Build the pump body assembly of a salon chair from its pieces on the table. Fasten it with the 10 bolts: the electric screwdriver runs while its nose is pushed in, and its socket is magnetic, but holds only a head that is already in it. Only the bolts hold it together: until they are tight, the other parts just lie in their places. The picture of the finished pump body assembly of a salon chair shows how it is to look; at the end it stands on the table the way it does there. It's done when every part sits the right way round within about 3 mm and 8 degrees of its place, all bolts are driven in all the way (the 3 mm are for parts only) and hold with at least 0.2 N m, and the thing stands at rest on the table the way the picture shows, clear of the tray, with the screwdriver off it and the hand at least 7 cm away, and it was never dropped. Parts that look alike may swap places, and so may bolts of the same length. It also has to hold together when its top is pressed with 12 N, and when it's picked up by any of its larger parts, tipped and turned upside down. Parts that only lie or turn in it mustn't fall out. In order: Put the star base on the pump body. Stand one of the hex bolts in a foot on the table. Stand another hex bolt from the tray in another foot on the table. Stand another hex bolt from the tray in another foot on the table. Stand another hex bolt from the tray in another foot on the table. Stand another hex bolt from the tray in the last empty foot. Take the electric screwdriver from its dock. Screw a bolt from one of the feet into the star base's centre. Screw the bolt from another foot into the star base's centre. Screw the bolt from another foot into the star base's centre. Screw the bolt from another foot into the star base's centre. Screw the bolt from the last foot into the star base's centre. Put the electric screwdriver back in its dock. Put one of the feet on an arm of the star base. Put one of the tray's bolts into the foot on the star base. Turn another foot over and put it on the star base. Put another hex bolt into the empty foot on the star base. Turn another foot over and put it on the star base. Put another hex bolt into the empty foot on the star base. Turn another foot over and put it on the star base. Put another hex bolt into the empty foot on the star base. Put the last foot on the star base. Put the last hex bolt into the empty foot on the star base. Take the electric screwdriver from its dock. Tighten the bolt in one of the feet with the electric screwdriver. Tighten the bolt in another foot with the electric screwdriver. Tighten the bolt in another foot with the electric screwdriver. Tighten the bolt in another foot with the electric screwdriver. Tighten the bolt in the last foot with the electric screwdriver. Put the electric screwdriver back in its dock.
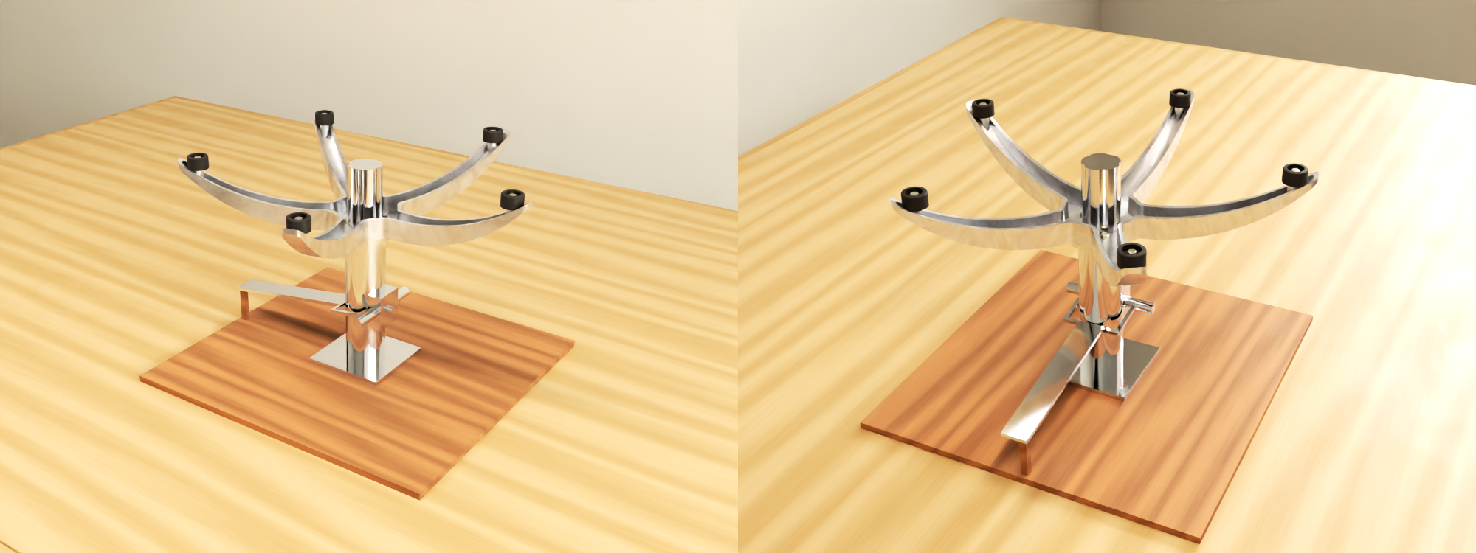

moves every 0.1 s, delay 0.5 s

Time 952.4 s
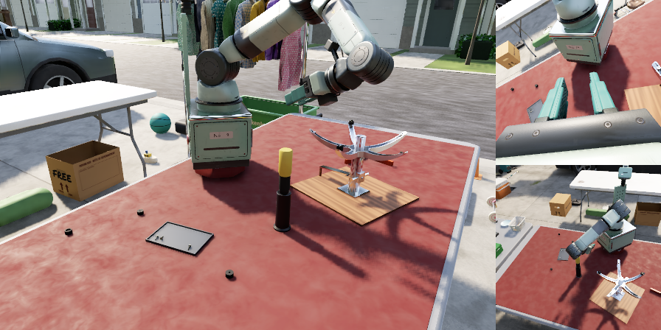C523 R529551483442550565579514559036e543489519

R490504481500519497500e468500474
R489504481500519497500e469502476
R490504481500519497500e471503479
R490504480500520498500
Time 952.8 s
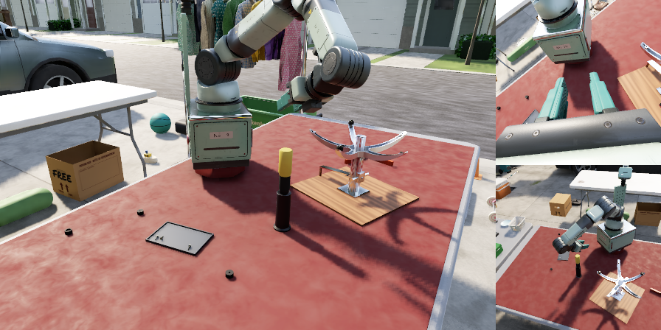C523 R525553476465553577593511535036e531487503

R489504479500520498500e475505483
R489505479500520498500
R490506479500519497500e473505485
R490506479500519498500e469504486
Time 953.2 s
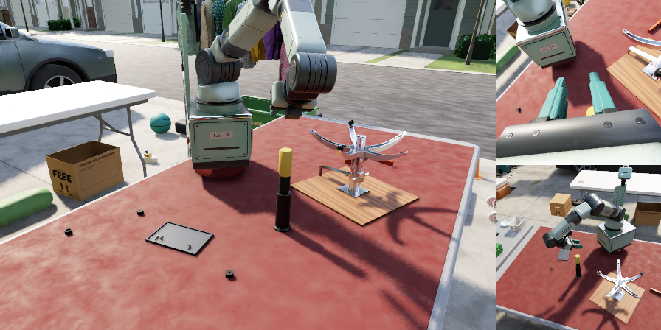C523 R520555467489554583599508508036e518487492

R490505479500519498500e466502487
R490505479500520497500e466503489
R490506479500519497500e465503490
R489506478501520498500e465504491
